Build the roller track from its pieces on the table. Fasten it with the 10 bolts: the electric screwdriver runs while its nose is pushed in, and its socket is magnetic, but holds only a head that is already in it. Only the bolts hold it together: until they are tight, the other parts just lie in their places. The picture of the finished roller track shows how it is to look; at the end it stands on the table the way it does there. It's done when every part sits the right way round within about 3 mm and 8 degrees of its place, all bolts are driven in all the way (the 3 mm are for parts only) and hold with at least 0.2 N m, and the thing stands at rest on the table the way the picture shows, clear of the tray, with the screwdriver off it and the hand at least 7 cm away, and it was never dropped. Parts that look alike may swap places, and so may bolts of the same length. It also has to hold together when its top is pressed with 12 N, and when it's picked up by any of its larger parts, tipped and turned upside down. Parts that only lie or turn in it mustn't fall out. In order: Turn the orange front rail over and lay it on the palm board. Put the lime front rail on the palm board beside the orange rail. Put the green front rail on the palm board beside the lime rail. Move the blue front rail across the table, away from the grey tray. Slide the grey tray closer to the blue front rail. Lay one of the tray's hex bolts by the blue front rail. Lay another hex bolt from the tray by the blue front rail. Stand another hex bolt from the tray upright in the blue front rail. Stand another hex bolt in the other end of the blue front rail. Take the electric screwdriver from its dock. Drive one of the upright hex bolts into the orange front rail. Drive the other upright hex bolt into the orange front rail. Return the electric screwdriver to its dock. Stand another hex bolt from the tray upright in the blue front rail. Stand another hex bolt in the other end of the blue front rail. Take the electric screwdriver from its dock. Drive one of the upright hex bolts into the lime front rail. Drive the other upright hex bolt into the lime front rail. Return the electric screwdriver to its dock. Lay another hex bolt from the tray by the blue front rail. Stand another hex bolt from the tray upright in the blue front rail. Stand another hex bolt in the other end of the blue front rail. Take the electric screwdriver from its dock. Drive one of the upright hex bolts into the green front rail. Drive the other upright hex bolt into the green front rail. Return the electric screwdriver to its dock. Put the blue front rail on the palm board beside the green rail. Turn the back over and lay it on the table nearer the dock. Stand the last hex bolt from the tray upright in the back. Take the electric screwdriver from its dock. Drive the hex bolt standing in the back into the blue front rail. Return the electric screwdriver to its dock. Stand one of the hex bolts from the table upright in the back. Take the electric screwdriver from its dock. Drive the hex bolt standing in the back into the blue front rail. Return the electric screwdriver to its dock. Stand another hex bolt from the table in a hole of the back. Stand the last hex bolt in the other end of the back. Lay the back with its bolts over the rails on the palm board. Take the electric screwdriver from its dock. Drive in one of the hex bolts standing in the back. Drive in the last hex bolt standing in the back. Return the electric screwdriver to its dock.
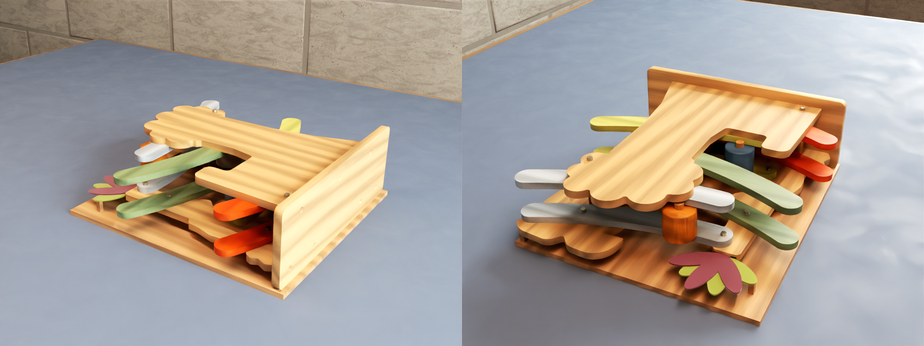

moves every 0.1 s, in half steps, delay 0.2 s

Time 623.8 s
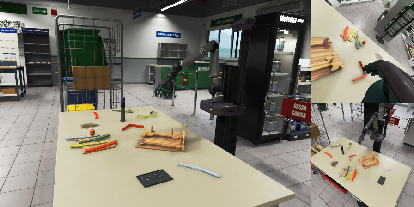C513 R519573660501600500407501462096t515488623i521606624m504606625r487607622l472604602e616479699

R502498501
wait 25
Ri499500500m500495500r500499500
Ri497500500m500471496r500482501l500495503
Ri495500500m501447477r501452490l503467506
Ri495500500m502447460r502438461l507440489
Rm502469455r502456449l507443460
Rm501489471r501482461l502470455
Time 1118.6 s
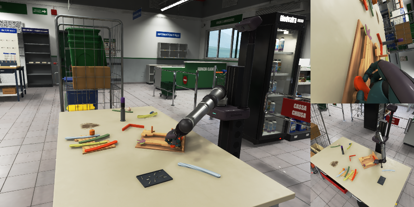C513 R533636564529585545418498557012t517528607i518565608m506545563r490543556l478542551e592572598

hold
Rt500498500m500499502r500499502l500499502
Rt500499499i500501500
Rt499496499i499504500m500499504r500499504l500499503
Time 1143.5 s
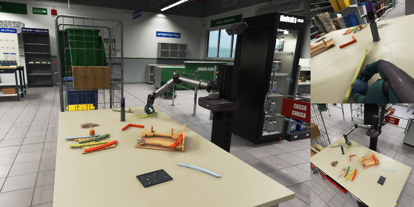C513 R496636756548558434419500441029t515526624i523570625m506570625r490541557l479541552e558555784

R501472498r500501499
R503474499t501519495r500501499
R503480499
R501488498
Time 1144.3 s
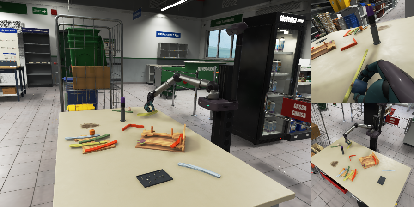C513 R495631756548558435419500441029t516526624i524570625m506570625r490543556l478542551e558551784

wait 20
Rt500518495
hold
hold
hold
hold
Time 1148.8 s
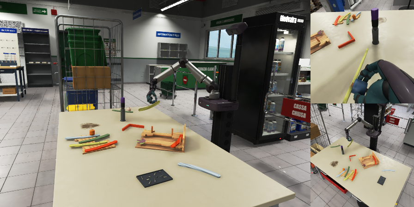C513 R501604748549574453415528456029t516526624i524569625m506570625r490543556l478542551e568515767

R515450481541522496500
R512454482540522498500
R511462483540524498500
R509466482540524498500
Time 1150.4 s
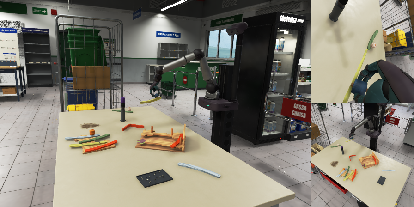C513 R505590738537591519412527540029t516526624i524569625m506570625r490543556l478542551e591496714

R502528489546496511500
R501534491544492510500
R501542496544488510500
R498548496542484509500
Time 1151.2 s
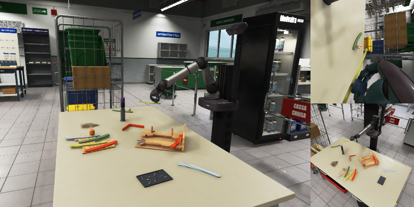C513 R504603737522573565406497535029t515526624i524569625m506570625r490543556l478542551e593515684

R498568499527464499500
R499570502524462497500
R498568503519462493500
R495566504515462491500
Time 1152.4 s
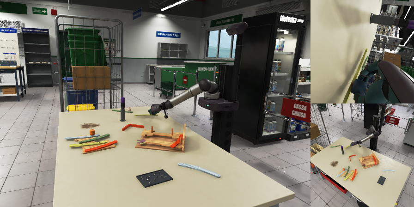C513 R501632738491552585401500489029t515526624i524569625m506570625r490543556l478542551e597554663

hold
hold
hold
hold
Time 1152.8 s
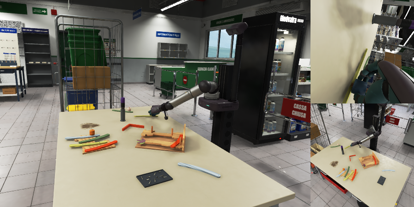C513 R501634738491552585401500489029t515526624i524569625m506570625r490543556l478542551e597555663

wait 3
Rt501510498i499494499m500494498
Rt500501500i500499500m500499500
Rt500498500i500502500m500502500
Rt500497500i500504500m500504500
Rt500495500i500506500m500506500r500499502l500499501
Rt500495500i500504500m500504500r500499504l501498503
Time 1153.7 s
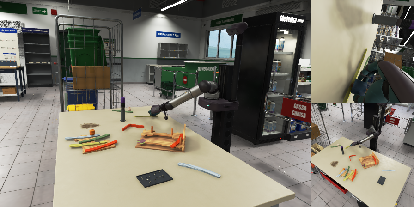C513 R501634738491552585401500489033t515523624i524571626m506572625r490543556l478542551e597555663

Rm500501500l501498505
Rr500499506
Rt500493500i500506500m500505500
Rt500494500r500500503l500500502
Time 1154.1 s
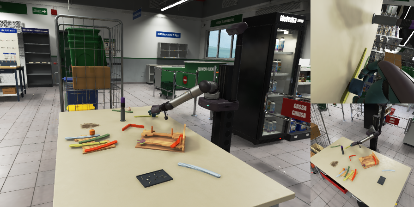C513 R501634738491552585401500489042t515519624i524575626m507576625r490541560l479540555e597555663

Rr500500502
Rr500500502l500500502
Rl500500502
Rr500500502
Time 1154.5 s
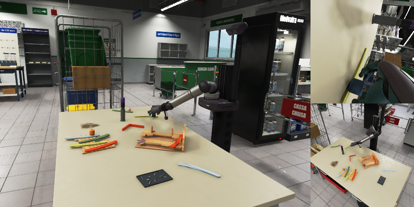C513 R501634738491552585401500489053t515513624i524581626m507581625r490541565l479539558e597555663

R501496503l500500501
R501488503
R499474504
R501460503
R501454503
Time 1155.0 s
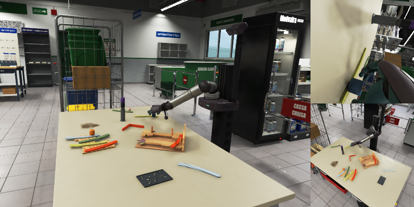C513 R501632738491552585401500489054t515513624i524581626m507581625r490541566l479539559e597554663

R501460503
R501470503
hold
hold
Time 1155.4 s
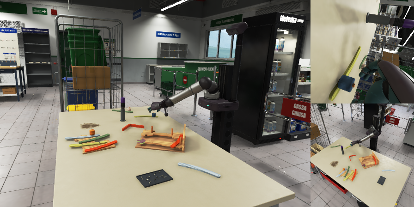C513 R501625738491552585401500489054t515513624i524581626m507581625r490541566l479539559e598548664

hold
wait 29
Rt500497501i499504501m499496498
Rt500490501i497512501m498479488
Rt500482500i495518500m499466470
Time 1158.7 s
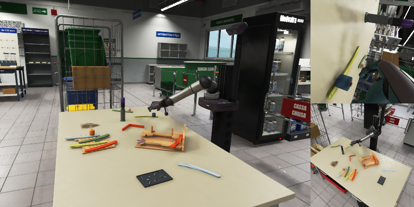C513 R501625738491552585401500489054t515512624i524582626m506580625r490541566l479539559e598547665

Rt500480498i494516498m500471460
Rt500485498i494512497m502484463
Rm501495482
Rm501498493
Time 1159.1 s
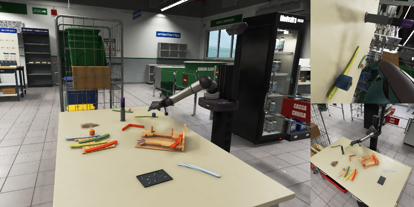C513 R501625738491552585401500489068t515491624i517602625m506545584r490541566l479539559e598547665

Rm500500496
hold
hold
hold
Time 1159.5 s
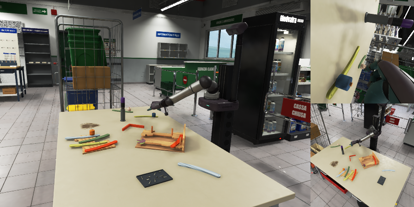C513 R501625738491552585401500489071t515488623i515605624m506544574r490541566l479539559e598547665

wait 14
R501498503t500511501i500488501
R499494502499498497500t500516500i500483498
R498488503499498494500t500514499i500485496
R493480503500494488500t500511493i501486484
R492474502500490481500t501512486i501488485
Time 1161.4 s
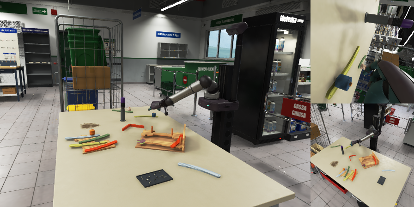C513 R501624738491553585401501489048t515503624i515588622m506544574r490541566l479539559e598545665

R489468502499484473500t501510485i501490489
R489464502496482466500t501509489i500497497
R487462506494480462500t500504495i500498499
R485460505491478463500t500503498
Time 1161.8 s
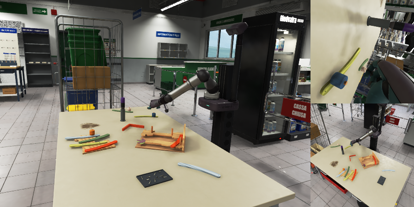C513 R499619738492554584403515481029t517516608i516575608m506544574r490541566l479539559e592530674

R483462503489478462500i500497499r500500499
R483462503486478462500t500503500i501495499m500500498r500500497l500500498
R483464503484480463500t500501500i500500501m500500501r500499500l500500501
R482464505481480464500i500502501m500500501l500500501
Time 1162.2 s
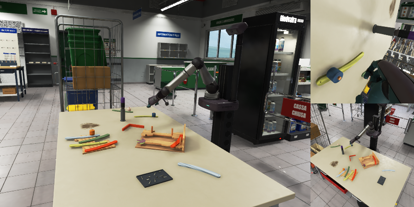C513 R496614739495560580412535468024t516519606i517572607m506544574r490541565l479539559e584509700

R482470505480480465500
R484474506477478466500
R486482507475478469500
R489486510472478470500
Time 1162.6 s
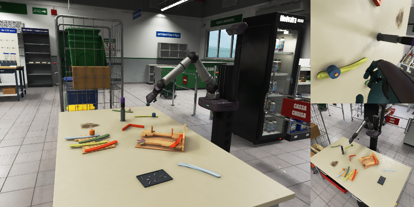C513 R494609739500569572426548454024t516520606i517574608m506544574r490540566l479539560e579501725

R489492510471478471500
R489498510469478470500
R491504511467478474500
R492510512468478476500
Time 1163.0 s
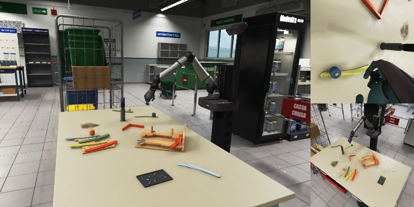C513 R491608740504580560442551436024t516520606i517574608m506544574r490540566l479539560e575502743

R494518513465478480500
R495524511466476482500
R497532512465476484500
R497540512466474487500i500499500
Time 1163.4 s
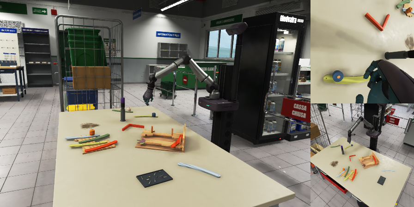C513 R490611741508589544458543420024t516520606i517574608m506544574r490540566l479539560e570509757

R500546512464474489500
R502552511464472493500
R507558512466470497500t500501500
R508564513467470500500
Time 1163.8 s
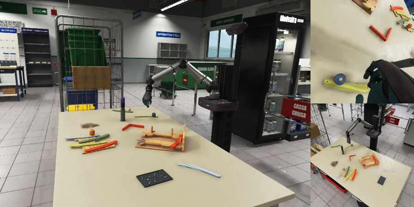C513 R489618742509596526474527407024t517520606i517573608m506544574r490540566l479539560e565520770

R508570513469470504500
R507572512471470505500
R506566509474474507500
R506556506478478507500
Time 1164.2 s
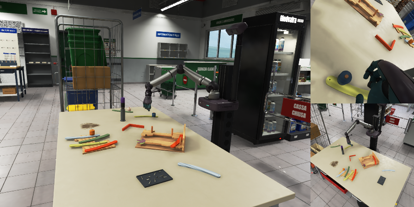C513 R490630744505600508492509401023t517520606i517573608m506544574r490540566l479539560e562534781

R504538505487484506500
R503524502492490504500
R502510501
hold
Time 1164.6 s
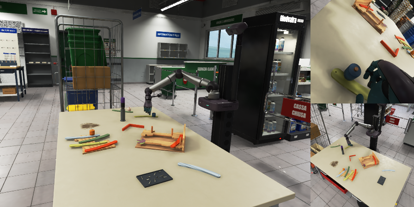C513 R491638744501600499502499400023t517520606i517573608m506544574r490540566l479539560e561542785

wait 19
R503500499
R501504498
R501510498
R498518499500498500500
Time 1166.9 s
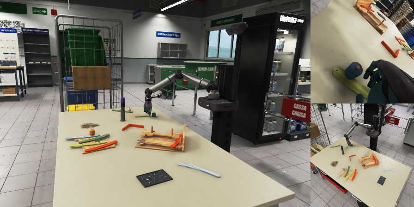C513 R491639744500600498503498400023t517520606i517573608m506544574r490540566l479539560e561544785

R500524500
R499522502
R502516501
hold
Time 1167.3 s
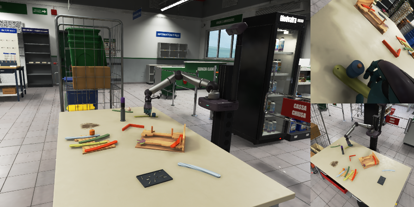C513 R490643744500600498504498400023t517520606i517573608m506544574r490540566l479539560e560547785

R503502499
Rt500501500i500499500
Rt500503499i500497499
Rt501507499i501493498m500500497r500501498l500500498
Rt501511498i502490497r500500497l501500497
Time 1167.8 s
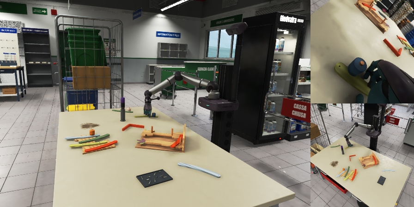C513 R490644744500600498504498400023t516520606i517573608m506544574r490540566l479539560e560548785

Rt501511498i502491497m500500497
Rt501508498i501493498m500500497r500500497l501501497
Rt501508498i501493498m500500497r500500497
Rt501508498i501492498m500500497r500500497l500500498
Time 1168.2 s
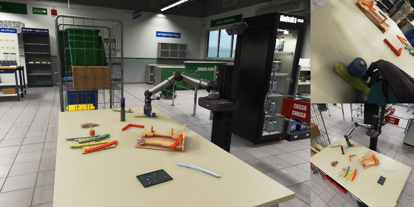C513 R490644744500600498504498400013t517528605i518567606m506544571r490540563l479539557e560548785

Rt501509497i501491497m500500497r500500497l500500498
Rt501510497i501490497m500500497l500500498
Rm500500497r500501497l500501498
R501500498m500500497l500501498
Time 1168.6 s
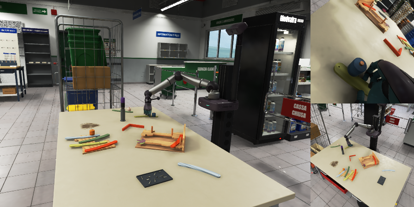C513 R490644744500600498504498400012t517528606i518566607m506544567r491540560l479540554e560548785

R501498498
R501494498i502490496m500501498r499501499l500501498
R501488498
R501480498r499501499
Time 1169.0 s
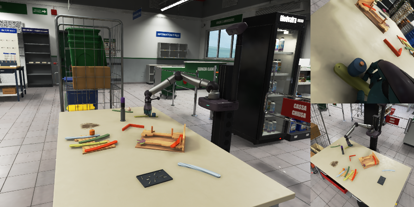C513 R490644744500600498504498400012t517528606i517566607m506544564r491541557l479541552e560548785

R501476498r500501499
R501476498r500502499
R501480498
R500484500
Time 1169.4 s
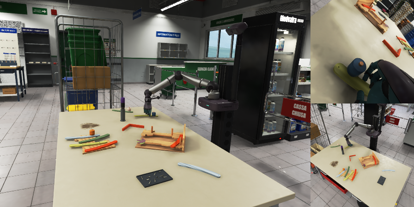C513 R490641744500600498504498400013t517528606i518566607m506545563r490542556l478542551e560546785

hold
hold
hold
hold
